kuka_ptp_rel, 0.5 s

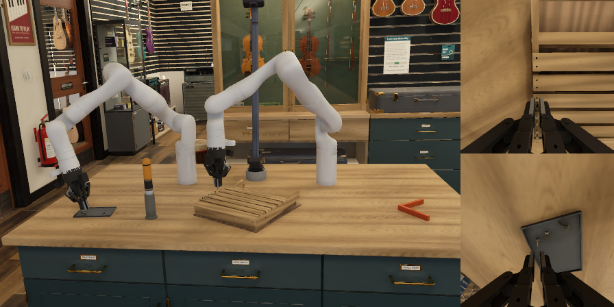R joints -32 53 21 77 -32 66 -38, 502 -642 51, 5 26 -96, -98 19 0, 8. L joints 32 52 -47 81 40 64 125, 364 -124 105, 1 0 -100, 50 86 0, 6. Camera 2002 176 633, -96 -14 -24, -14 99 -4

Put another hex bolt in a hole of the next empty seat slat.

R: PTP_REL {A1 -0.24, A2 0.71, A3 -0.24, A4 0.26, A5 -0.25, A6 -0.90, A7 0.48}
R: GRIP(9.0)
L: PTP_REL {A1 -1.01, A2 0.19, A3 -0.51, A4 0.78, A5 -0.29, A6 -1.26, A7 0.38}
L: GRIP(3.3)
